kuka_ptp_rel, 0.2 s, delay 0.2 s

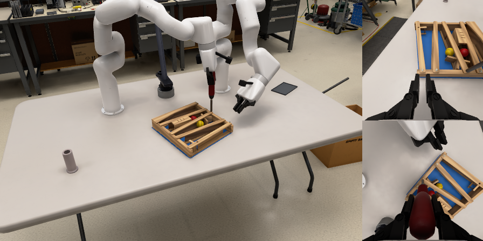R joints 39 10 19 106 -4 56 3, 367 131 238, 9 12 -99, 83 -55 0, 34. L joints -19 5 13 142 74 53 -137, 483 225 119, 23 -76 -60, -95 -30 1, 12. Camera 1566 -414 833, -81 26 -53, 33 94 -4

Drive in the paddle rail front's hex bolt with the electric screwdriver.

R: GRIP(0.0)
